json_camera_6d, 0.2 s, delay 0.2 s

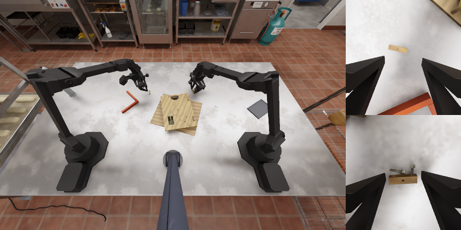R 154 -180 840, -6 52 85, -37 -81 46, 44. L -185 -185 783, 23 44 87, 28 83 -49, 46. Head 0 60. Camera 1412, 0 -50 -87
{"right": {"position": [0.154, -0.180, 0.840], "rotation": [-0.928, 0.284, -0.240, -0.367, -0.808, 0.461], "gripper": 0.044}, "left": {"position": [-0.185, -0.185, 0.783], "rotation": [0.933, -0.353, -0.065, 0.279, 0.827, -0.488], "gripper": 0.046}, "head": [0.001, 1.046]}

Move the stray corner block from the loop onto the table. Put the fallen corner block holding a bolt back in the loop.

{"right": {"position": [0.154, -0.181, 0.839], "rotation": [-0.925, 0.253, -0.284, -0.364, -0.807, 0.465], "gripper": 0.044}, "left": {"position": [-0.206, -0.181, 0.735], "rotation": [0.834, -0.545, 0.090, 0.524, 0.730, -0.439], "gripper": 0.046}, "head": [0.001, 1.046]}
